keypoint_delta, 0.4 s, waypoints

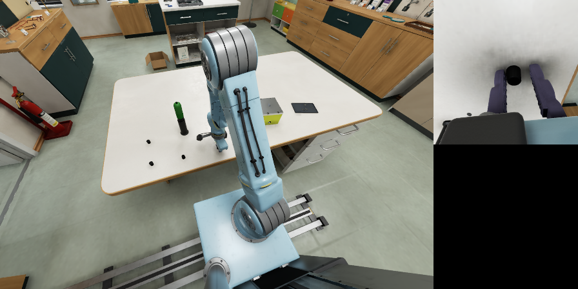R 6 633 446, 0 100 1, 38 0 -93, 29. Base. Camera 1407, 0 81 58, 100 0 0

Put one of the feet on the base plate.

R500500500511500473489500527
